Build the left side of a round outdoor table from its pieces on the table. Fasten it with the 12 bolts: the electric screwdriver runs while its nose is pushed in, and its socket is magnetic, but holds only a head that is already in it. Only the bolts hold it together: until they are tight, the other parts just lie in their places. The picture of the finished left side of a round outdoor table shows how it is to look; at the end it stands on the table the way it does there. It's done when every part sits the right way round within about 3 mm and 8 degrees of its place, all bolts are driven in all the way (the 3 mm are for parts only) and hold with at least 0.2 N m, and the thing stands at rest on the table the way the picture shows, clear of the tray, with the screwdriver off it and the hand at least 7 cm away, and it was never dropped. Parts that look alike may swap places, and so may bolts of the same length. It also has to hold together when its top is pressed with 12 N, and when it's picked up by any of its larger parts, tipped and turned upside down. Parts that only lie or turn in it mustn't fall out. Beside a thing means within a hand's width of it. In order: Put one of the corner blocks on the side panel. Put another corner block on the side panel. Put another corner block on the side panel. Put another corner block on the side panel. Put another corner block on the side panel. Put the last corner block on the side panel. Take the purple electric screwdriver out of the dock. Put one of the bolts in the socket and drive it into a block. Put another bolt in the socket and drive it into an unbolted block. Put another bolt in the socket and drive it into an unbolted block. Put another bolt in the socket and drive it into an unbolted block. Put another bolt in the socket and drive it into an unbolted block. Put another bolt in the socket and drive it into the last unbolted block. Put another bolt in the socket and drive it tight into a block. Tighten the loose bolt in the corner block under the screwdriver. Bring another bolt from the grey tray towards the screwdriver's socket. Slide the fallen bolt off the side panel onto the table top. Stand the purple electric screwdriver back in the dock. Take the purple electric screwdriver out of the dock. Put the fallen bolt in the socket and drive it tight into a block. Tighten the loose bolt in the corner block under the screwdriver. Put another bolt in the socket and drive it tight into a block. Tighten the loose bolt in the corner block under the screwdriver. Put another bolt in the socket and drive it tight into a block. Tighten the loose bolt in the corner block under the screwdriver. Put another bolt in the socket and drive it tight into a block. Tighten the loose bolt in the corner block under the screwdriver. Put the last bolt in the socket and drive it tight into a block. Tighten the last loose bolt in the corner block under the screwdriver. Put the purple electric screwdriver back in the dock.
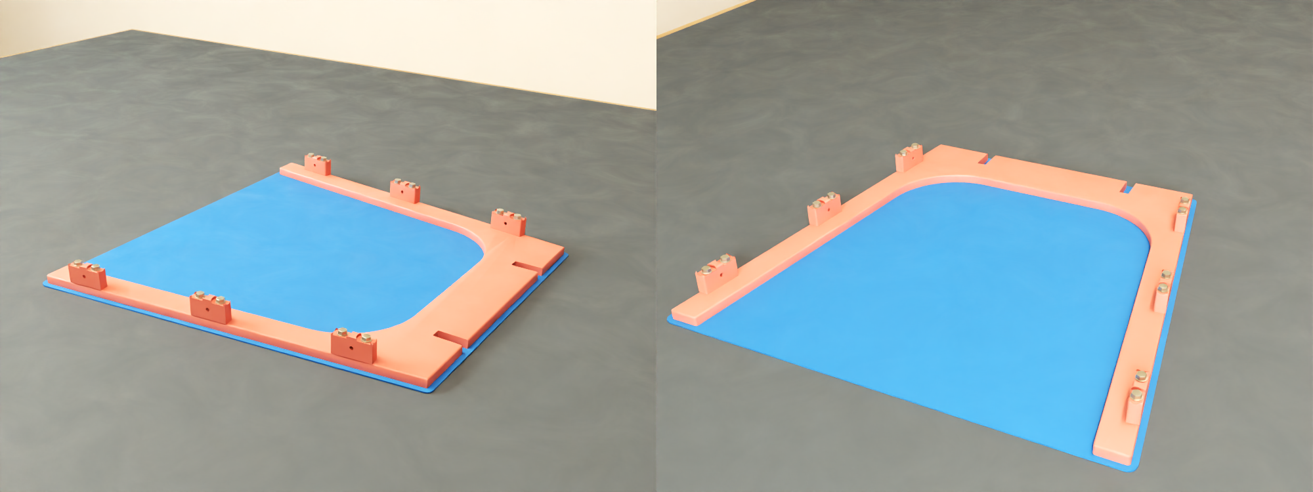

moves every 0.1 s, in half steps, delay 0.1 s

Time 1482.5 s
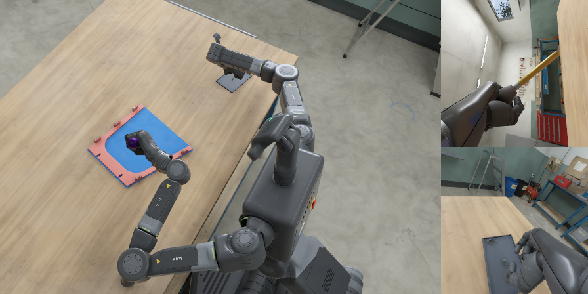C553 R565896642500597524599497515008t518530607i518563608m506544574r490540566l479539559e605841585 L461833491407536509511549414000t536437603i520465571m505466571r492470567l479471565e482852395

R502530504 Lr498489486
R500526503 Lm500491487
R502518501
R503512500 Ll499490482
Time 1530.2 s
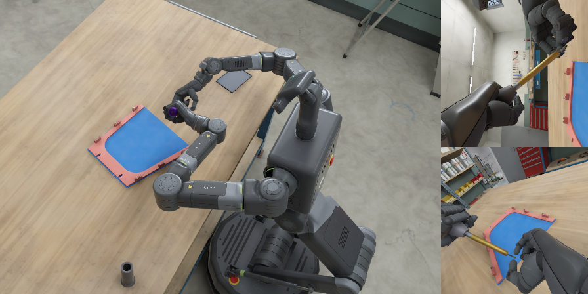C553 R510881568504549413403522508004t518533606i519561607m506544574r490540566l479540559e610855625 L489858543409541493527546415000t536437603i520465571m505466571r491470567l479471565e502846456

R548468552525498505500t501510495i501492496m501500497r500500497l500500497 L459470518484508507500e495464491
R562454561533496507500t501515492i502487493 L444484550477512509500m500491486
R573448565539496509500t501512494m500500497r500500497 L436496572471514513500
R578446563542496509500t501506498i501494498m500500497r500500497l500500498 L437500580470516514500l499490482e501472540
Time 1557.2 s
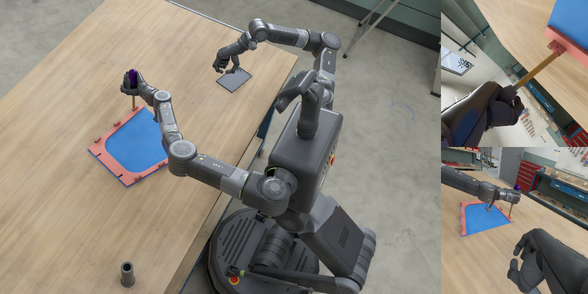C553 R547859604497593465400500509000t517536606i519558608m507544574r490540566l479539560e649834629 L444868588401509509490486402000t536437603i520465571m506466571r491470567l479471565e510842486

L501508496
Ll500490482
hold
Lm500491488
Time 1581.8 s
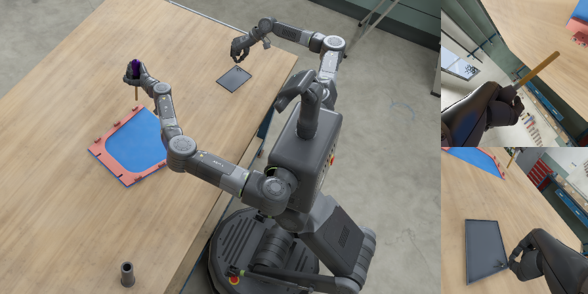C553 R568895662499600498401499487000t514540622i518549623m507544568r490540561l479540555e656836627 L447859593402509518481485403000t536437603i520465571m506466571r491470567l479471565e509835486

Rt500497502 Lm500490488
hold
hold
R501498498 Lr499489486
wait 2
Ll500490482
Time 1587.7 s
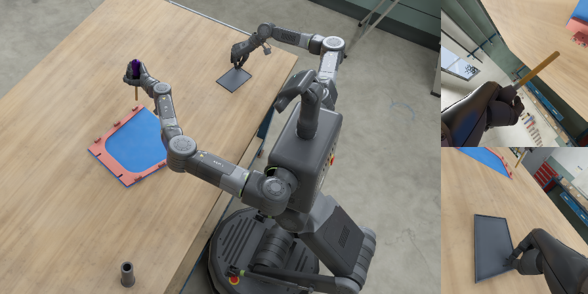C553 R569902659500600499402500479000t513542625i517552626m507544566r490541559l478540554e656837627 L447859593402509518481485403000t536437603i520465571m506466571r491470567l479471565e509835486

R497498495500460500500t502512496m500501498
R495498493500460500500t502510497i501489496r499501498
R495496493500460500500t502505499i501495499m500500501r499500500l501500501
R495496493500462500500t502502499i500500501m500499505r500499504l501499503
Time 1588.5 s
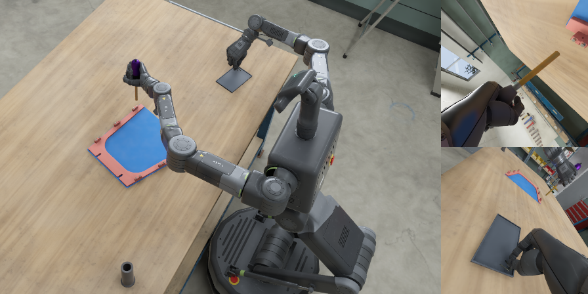C553 R567902658500600498425499433000t514541625i517553626m507544569r490541561l479540556e641844629 L447859593402509518481485403000t536437603i520465571m506466571r491470567l479471565e509835486

R494496482501476498500t502512496i502488496r500500497
R492496481500486500500t503510496i502489496m500500497r500500497l500501498
R494498479500490500500t503510497i502490497m500500497l500501498
R492498478500492500500t502508498i501492498m500501498r500501498
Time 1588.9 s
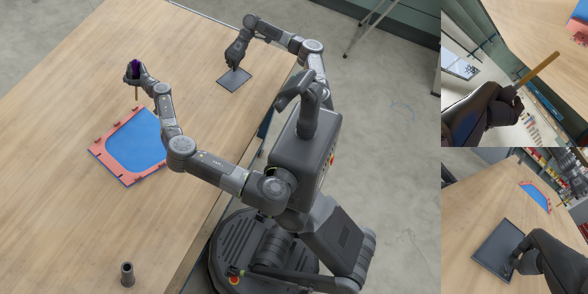C553 R566902656500600499440499420000t513542624i517552626m507544567r490541560l479540555e636846629 L447859593402509518481485403000t536437603i520465571m506466571r491470567l479471565e509835486

R492496478500492500500t502503500i499500500m500500502r500500502l501500501 Lm500491487
R491496480500492500500t502508498i501494498m500500504r500499503l501499503
R491496480500492500500t502507498i501495499m500499505r500499504 Lr498489486
R494496479500492500500t502509497i501492498m500500502r500500502
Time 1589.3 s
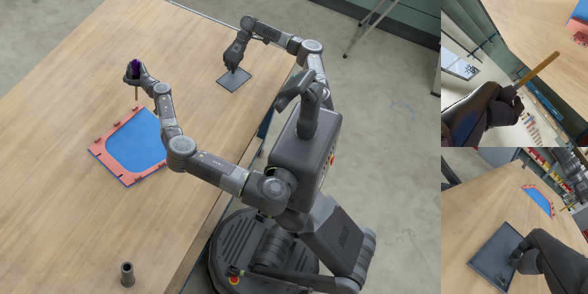C553 R564902651500600499446499416000t514541625i517552626m506544567r490541560l479540554e635846629 L447859593402509518481485403000t536437603i520465571m506466571r491470567l479471565e509835486

R494496479500494500500r500501500e494494501
R494496479500492500500t502509497i501492497r500500499l500500499
R494496482t502511496i502489496m500500498r500500498l500501498
R495498483500494500500t502512496i502488496m500500497r500500497 Lr499489486
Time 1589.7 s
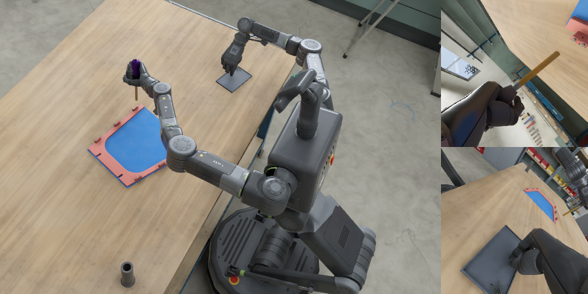C553 R562901648500600499450499413000t514542625i517552626m506544569r490541562l479540556e634845630 L447858593402509518481485403000t536437603i520465571m506466571r491470567l479471565e509835486

R497498487m500500497l500500498
R499498492t503511496i502489496m500500497r500501498l500500498 Ll500490483
R499496494502498501500t502509497i501492497m500501498l500501499
Rt502505499i500496499m500500501r500500501l500500501
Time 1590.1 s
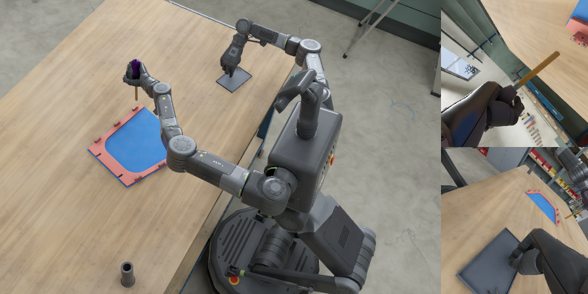C553 R561902646500600499453499412000t513542625i517551625m506544566r490541559l479540553e634846629 L447859593402509518481485403000t536437603i520465571m506466571r491470567l479471565e509835486

Rt502503499i500501500m500500505r500499504l500499503
Rt502503499m500499506r500499505l500499504 Lm499490488
R501498498m500500506r500499505l500499504
Rm500500504l500499503
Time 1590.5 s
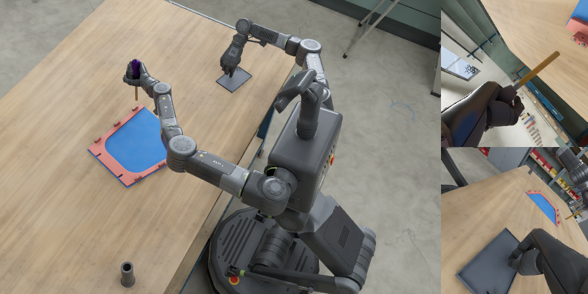C553 R561902646500600499454499411000t513540625i517550625m506544569r490541562l479540556e634846629 L447859593402509518481485403000t536437603i520465571m506466571r491470567l479471565e509835486

Rr500500502
Rm500500502l500500501
R500494497r500500501
R497486497t501502499i499502500
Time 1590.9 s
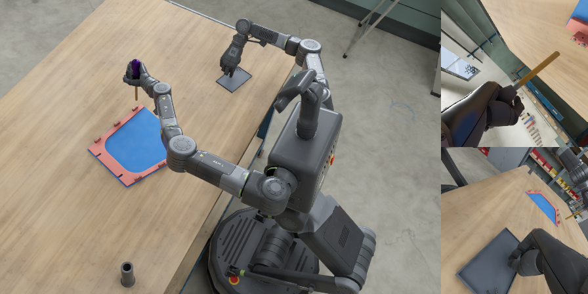C553 R561902646500600499453499411000t514539625i517550625m506544574r490541565l478539559e634846629 L447859593402509518481485403000t536437603i520465571m505466571r491470567l479471565e509835486

R494476501t502499499i499506501l500500501
R492470504t502497499i499508501 Ll500490482
R492472504i499510501 Lm500491487
R492476504i499508501
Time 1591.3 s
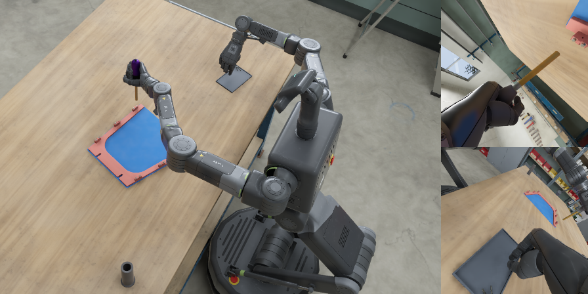C553 R560898647500600499453499412000t515537624i517552626m506544574r490540566l478539560e633845630 L447859593402509518481485403000t536437603i520465571m505466571r491470567l479471565e509835486

R496484502i499506500
R497490500i499505500
Ri499505500
Ri499505500
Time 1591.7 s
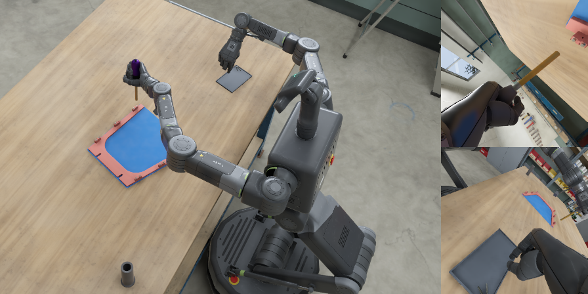C553 R559895647500600499454499411000t515536624i516555626m506544574r490540566l478539560e631844630 L447859593402509518481485403000t536437603i520465571m505466571r491470567l479471565e509835486

R503494497i499505500
Ri500504500
Ri500504500
Ri500504500
Ri499505500
Ri499505500
Ri499505500 Lr499489485
Ri499504500
Ri499504500
hold
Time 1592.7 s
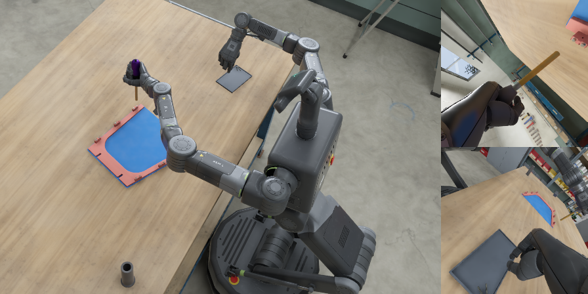C553 R559895647500600499454499411000t515536624i516555626m506544574r490540566l478539560e631844630 L447859593402509518481485403000t536437603i520465571m506466571r491470567l479471565e509835486

Ri499505500
Ri499505500
Ri499505500
Ri500504500
Ri500504500
Ri500504500 Lr499489486
Ri499505500
Ri499505500
Ri499505500
Ri499504500 Lm500490488
hold
hold
Ri499505500
Ri499505500
Ri499505500
Ri500504500
Ri500504500
Ri500504500
Ri499505500
Ri499505500
Ri499505500
Ri499504500
hold
Ll499490482
Ri499505500
Ri499505500
Ri499505500 Ll500490482
Ri500504500
Ri500504500
Ri500504500
Ri499505500
Ri499505500
Ri499505500 Lr498489486
Ri499504500
hold
hold
Ri499505500
Ri499505500 Lm500491487
Ri499505500 Lr499489486
Ri500504500
Ri500504500 Li501491486
Ri500504500
Ri499505500
Ri499505500
Ri499505500
Ri499504500
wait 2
R504498501500508500500
R508498509500520500500i499505500
R515498517500536500500i499505500
R519498524500548500500i499505500
R523498529500556500500i500504500
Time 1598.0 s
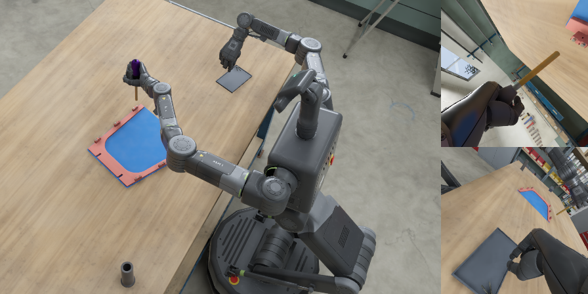C553 R560895649500600499446499416000t515536624i516555626m506544574r490540566l478539560e635844630 L447859593402509518481485403000t536437603i520465571m506466571r491470567l479471565e509835486

R523496529500558500500i500504500
R523496529500556500500i500504500
R524496530502556501500i499505500 Lm499490488
R522496530502552501500i499505500
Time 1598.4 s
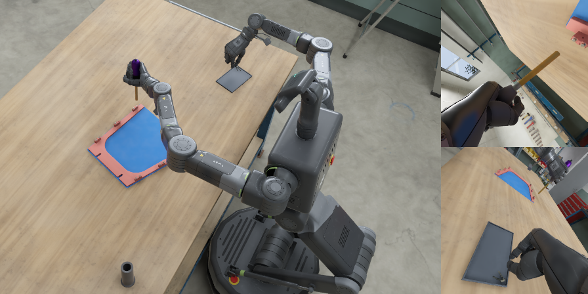C553 R564895656501600498416500446000t515536624i516555626m506544574r490540566l478539560e646841629 L447859593402509518481485403000t536437603i520465571m506466571r491470567l479471565e509835486

R518496528502546501500i499505500
R513496519500536500500i499504500 Lr499489487
R508496512500524500500
R505498507500514500500
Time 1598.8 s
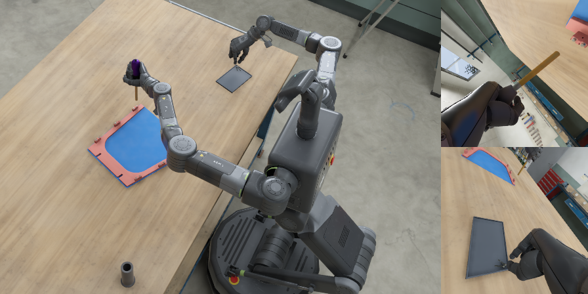C553 R567895662500600499403500475000t515536624i516555626m506544574r490540566l478539560e654838627 L447859593402509518481485403000t536437603i520465571m505466571r491470567l479471565e509835486

R503498503500508500500i499505500
Ri499505500
R503496497502502501500i499505500
Ri500504500
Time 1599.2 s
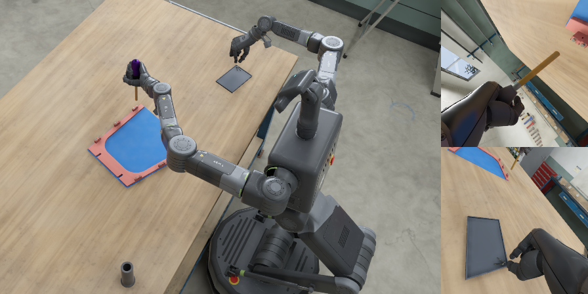C553 R568895663500600498402500482000t515536624i516555626m506544574r490540566l478539560e655837627 L447859593402509518481485403000t536437603i520465571m505466571r491470567l479471565e509835486

Ri500504500 Lm500491487r499489486
Ri500504500
Ri499504500
Ri499505500
Ri499505500
Ri499505500
Ri499504500 Ll501490482
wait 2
Ri499505500
Ri499505500 Ll500490482
Ri499505500
Ri500504500
Ri500504500
Ri500504500
Ri499505500
Ri499505500
Ri499505500
Ri499504500 Ll499490482
Ri499504500
Lm500490488
Ri499505500
Ri499505500
Ri499505500
Ri500504500 Ll500490482
Ri500504500
Ri500504500
Ri499504500
Ri499505500
Ri499505500
R501498496t500503500i501496499
R503502484t500504500
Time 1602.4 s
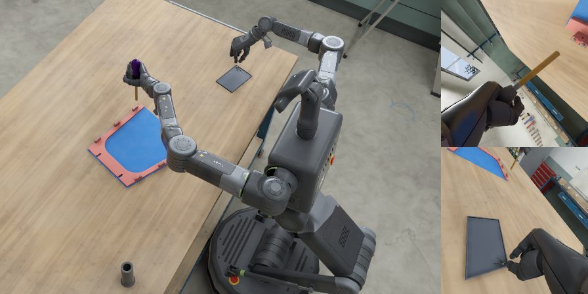C553 R568895663499600499402499482000t515536624i516555626m506544574r490540566l478539560e655837627 L447859593402509518481485403000t536437603i520465571m506466571r491470567l479471565e509835486

R505504475
R505502478t500504500
R503502484t500505500
R503500490t500503499i500497499 Lr498489485
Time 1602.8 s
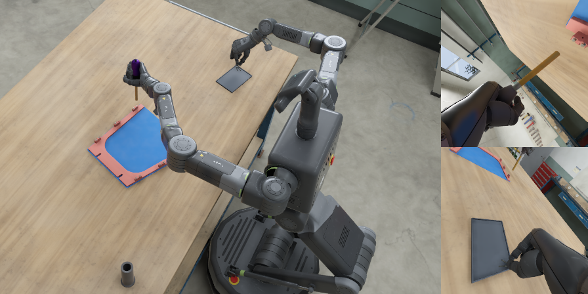C553 R569896660499600499402499482000t515538625i517551625m506544574r490540566l478539560e657836626 L447859593402509518481485403000t536437603i520465571m506466571r491470567l479471565e509835486

R504500493t500506498i501494498m500500498r500500499l501500498
R501498496t500508497i501492497m500500497r500500497l501500497 Li502492486m500491487
Ri501494498m500500497
Rt500506498i500497499m500500497r500500497l500501498
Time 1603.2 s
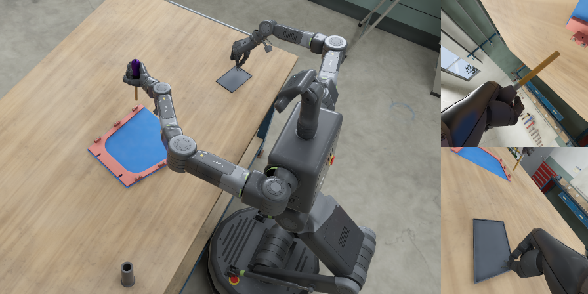C553 R569897659499600499402499482000t515539625i517549625m506544573r490540565l479539558e658836626 L447859593402509518481485403000t536437603i520465571m506466571r491470567l479471565e509835486

Rm500500499r500500499
Rt501507498i501495499
Rt501509498i501493498m500500499r500501499 Lr499489486
Rt501513496i502489496m500500497r500501498l500500498
Rr500500497
R501498496t501505498i501497499m500500497r499500497l500500498
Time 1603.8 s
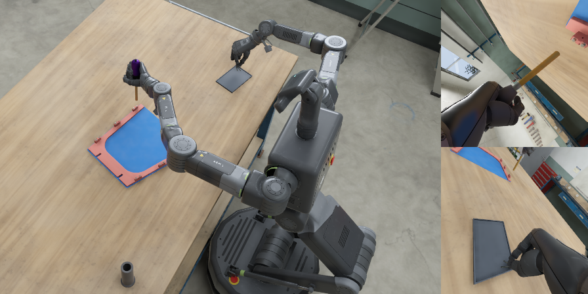C553 R569897659499600499402499482000t515540625i517549625m506544569r490541561l479540555e658836626 L447859593402509518481485403000t536437603i520465571m506466571r491470567l479471565e509835486

R501502496t501504498i500497499m500500501r499500500l500500501
R503506497m500500502r500500502 Li501491486
R503510497t501508498i501493498
R500510497500502500500t502513496i502489496m500500499r500501499l500500499
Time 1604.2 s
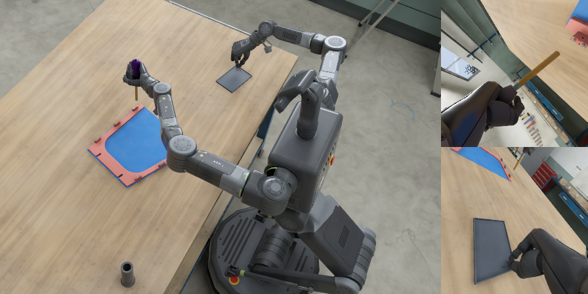C553 R569898659500600499402499482000t515539624i517550625m506544569r490541561l478540555e658836626 L447859593402509518481485403000t536437603i520465571m506466571r491470567l479471565e509835486

R500510497m500500497r500501497l500501498
R501508498l501501498
R501508498t501508498i501493498m500500497r500501498l501501498
R501506498t501507498i501494498m500501499l500500499
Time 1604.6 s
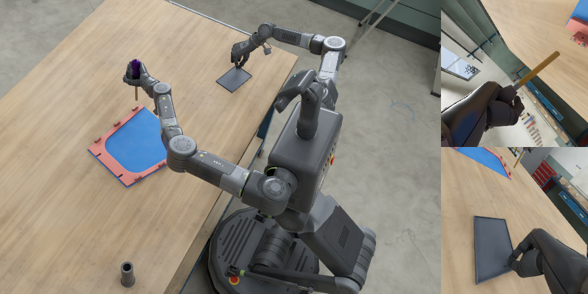C553 R569901659500600499401499483000t515540624i517549625m506544567r490542559l478541554e657836626 L447859593402509518481485403000t536437603i520465571m506466571r491470567l479471565e509835486

R503504497t501506498i501496498m500500501r500500501l500500501
R501502496t501504499i500499500m500500504r500499503l500499503
R501496498t501505498i500498499m500499505r500499504l501499504
R501496498r500499504
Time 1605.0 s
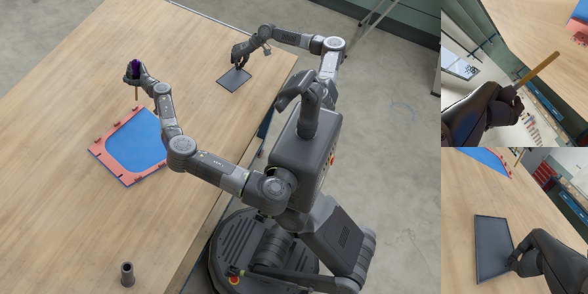C553 R569902658500600499401499483000t515539625i517549625m506544568r490541560l479540555e657837626 L447859593402509518481485403000t536437603i520465571m506466571r491470567l479471565e509835486

Rt501506498i500496499m500500502
Rt501508498i501496499 Lm499490488
Rt501509497i501495498m500500499r500500499l500500499
Rt502513496i502489496m500500497r500500497l500500498
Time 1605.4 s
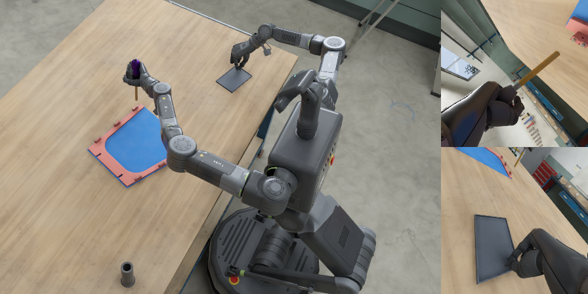C553 R569902659500600499401499483000t514539624i517550625m506543571r490541563l479540557e657837626 L447859593402509518481485403000t536437603i520465571m505466571r491470567l479471565e509835486

Rt502513496
Rm500500497r500500497l500500498
Rt501510497i501491497m500500497r500500497l500501498
Rt501507498i500495498m500501498r500501498
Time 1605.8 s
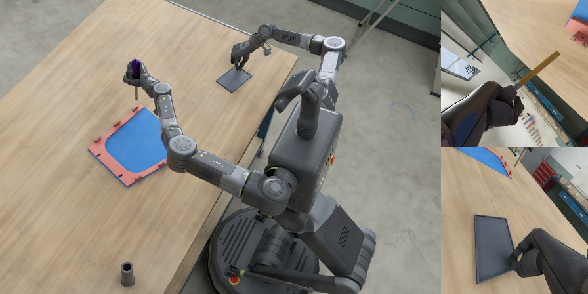C553 R569902659500600499401499483000t514540624i517549625m506543567r490541560l479540554e657837626 L447859593402509518481485403000t536437603i520465571m505466571r491470567l479471565e509835486

R501496496500496500500t501505499i500496499m500501500r500501500l500501500 Ll500490481
R501496496500486500500t501503499i500499500m500500503r500500503l500499502 Lm500490488
R503496497500474500500t501503499m500499505r500499504l500499503
R503498500500470500500t502511496i502490496m500499503r500500502l500499502
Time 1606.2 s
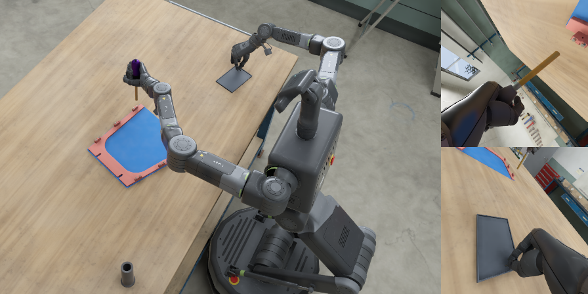C553 R569902658500600499403499477000t514539625i517550625m506544568r490541560l479540555e657837626 L447859593402509518481485403000t536437603i520465571m505466571r491470567l479471565e509835486

R504498501500468500500t502513495i502488495m500500498r499501498l500501499
R504496498500468500500m500500497r500500497l501501498
R506496499500468500500t502512496i502489496m500500497r500500497l501501498
R506498499500470500500m500500497r500501497l500501498
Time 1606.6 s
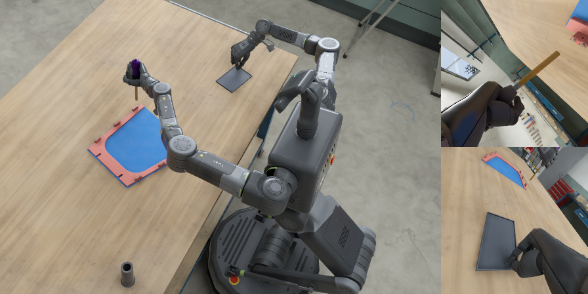C553 R570902659500600499410499457000t514540624i517550625m506543567r490541560l479541554e652840628 L447859593402509518481485403000t536437603i520465571m505466571r491470567l479471565e509835486

R506498499500472500500m500500497r500501497l500500498
R504496498501480498500t502510497i501490496l500500498
R504496498501486498500t502507498i500494498m500501499r500501500l500500499 Ll500490482
Rt502505499i500497499m500501502r500500502l500500501
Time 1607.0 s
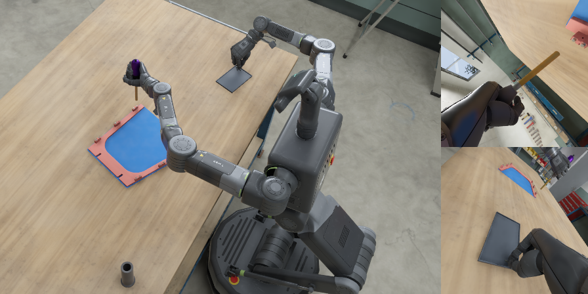C553 R571902659500600499419499442000t513539624i517548625m506543564r490542557l479541552e648842628 L447859593402509518481485403000t536437603i520465571m505466571r491470567l479471565e509835486

Rt502505499i500499500m500500504r500499504l500499503
Rt502507498i501496499m500500505r500498504l501499504
Rt502511497i501492497m500500503r500499502l501499502
Rt502512496i502489496m500500499r499501499l500500499 Lm500491487
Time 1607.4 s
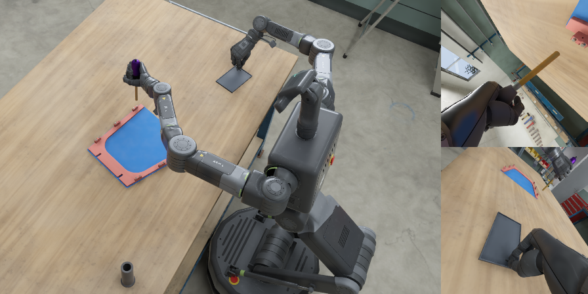C553 R571902659500600499420500440000t514540625i517550625m506544568r490541561l479540555e647843628 L447859593402509518481485403000t536437603i520465571m505466571r491470567l479471565e509835486

Rt501505499i500496499
Rt502502499i500501500m500500501r500500501l500500501
Rm500500504r500499504l501499503
Rt502502499m500500505r500499505l501499504
Rt501506498i500497499
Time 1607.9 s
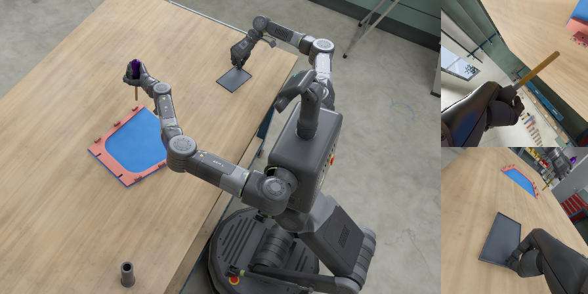C553 R571902659500600499420500440000t514538625i517549625m506544569r490541561l479540555e647843628 L447859593402509518481485403000t536437603i520465571m506466571r491470567l479471565e509835486

R501496496500498500500t502508498i501496499m500500501r500500501l500500501 Li501491486
R496496489500494500500t502509498i501496499m500500499r500500499l500500499
R490496484502490501500m500500498r500500498
R488496480502490501500t502510497i501493497m500500497r500500497l500501498
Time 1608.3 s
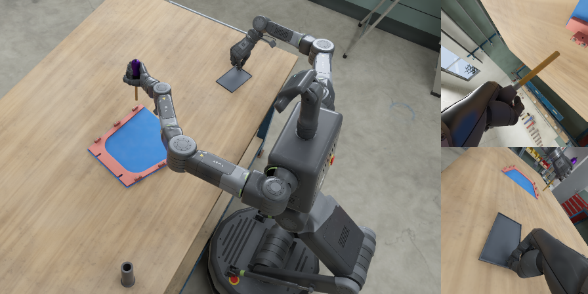C553 R571902658500600499421500439000t514539625i517549625m506544572r490541564l479539558e647843628 L447859593402509518481485403000t536437603i520465571m506466571r491470567l479471565e509835486

R489496478500490500500t502508498i501494498m500500497l500501498
R489496478500488500500t502505499i500497499m500500499
R488496480500488500500t501503499i499501500m500500502r500500501l500500501 Lr499489487
R488496480500488500500i499500500m500500503r500500503l500499502
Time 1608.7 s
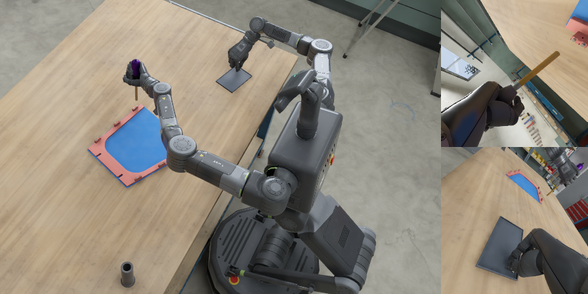C553 R568902655500600499425500433000t514539625i518549625m507544569r490541561l478540555e645844629 L447859593402509518481485403000t536437603i520465571m506466571r491470567l479471565e509835486

R489496478500490500500t502504499i500498500m500500503l501499503
R489498478500490500500t502505499
R488498480500490500500t502514495i502488495m500500498r500500498l500501499 Lm500490488
R488498480500488500500m500500497r500500497l500500497
